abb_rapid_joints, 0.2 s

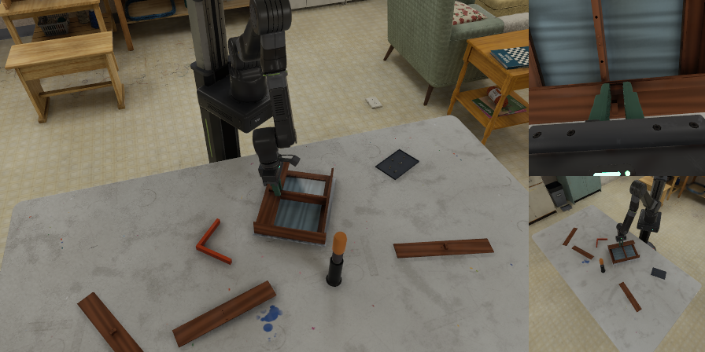R joints 30 55 95 21 25 -80, 446 -251 80, 16 9 -98, 52 -86 0, 17. Torso joints 543. Base. Camera 1132 -988 1172, -50 49 -71, 72 69 -3
MoveAbsJ [29.7,55.2,95.4,21.0,25.4,-79.6], vmax, fine, tool0;
g_MoveTo 16.6;
Set_torso [542.7];
Set_base [0.0,0.0,0.0];

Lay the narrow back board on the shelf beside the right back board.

MoveAbsJ [27.0,55.5,95.8,10.3,25.5,-67.4], vmax, fine, tool0;
g_MoveTo 0.0;
Set_base [0.1,0.0,0.0];
